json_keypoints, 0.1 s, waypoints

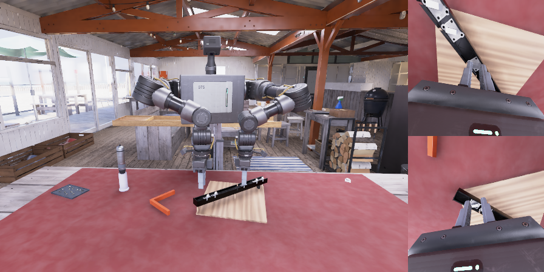R 498 -100 106, 0 0 -100, -95 32 0, 23. L 425 105 73, 0 0 -100, 95 -32 0, 17. Base. Camera 1359 -188 527, -96 11 -24, 11 99 0
{"right": {"points": [498.3, -100.0, 225.7, 518.7, -107.0, 105.7, 477.5, -93.1, 105.8]}, "left": {"points": [424.3, 105.3, 193.4, 442.5, 99.3, 73.5, 407.1, 111.2, 73.3]}, "base": [0.0, 0.0, 0.000]}

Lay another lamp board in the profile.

{"left": {"points": [423.8, 106.0, 192.2, 441.0, 100.4, 72.3, 407.4, 111.6, 72.2]}, "base": [0.1, 0.1, 0.000]}
